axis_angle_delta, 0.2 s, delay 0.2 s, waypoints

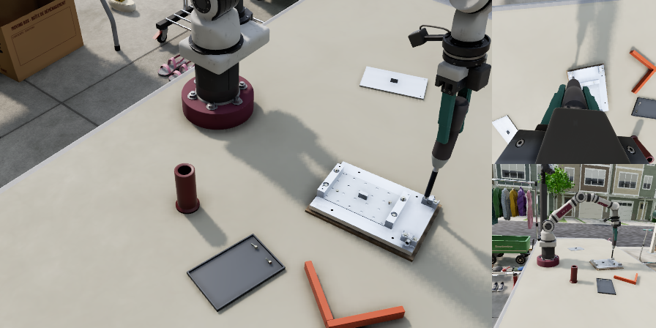R 529 13 205, 13 -3 -99, -17 -98 0, 33. Camera 716 -785 821, -45 57 -69, 77 63 1

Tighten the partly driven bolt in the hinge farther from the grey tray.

position: 0.0 0.0 -0.6; rotation: 0.17 -0.02 -0.98 0.5; gripper: 0.0
